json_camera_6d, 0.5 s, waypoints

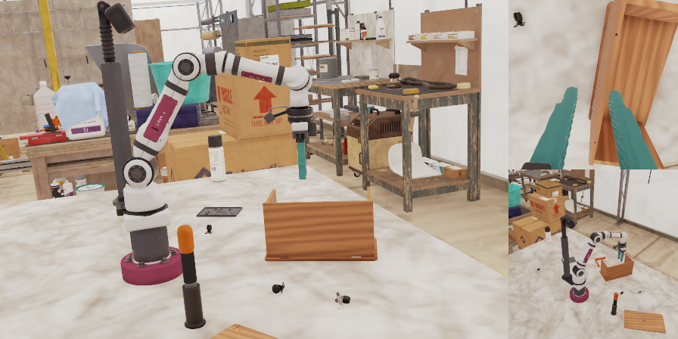R 127 9 1497, 7 97 21, 12 -22 97, 33. Camera 608, -8 -97 -22
{"arm": {"position": [0.127, 0.009, 1.497], "rotation": [-0.990, 0.037, 0.135, 0.124, -0.220, 0.968], "gripper": 0.033}}

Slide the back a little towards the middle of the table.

{"arm": {"position": [0.166, 0.055, 1.527], "rotation": [-0.982, 0.037, 0.186, 0.173, -0.226, 0.959], "gripper": 0.033}}
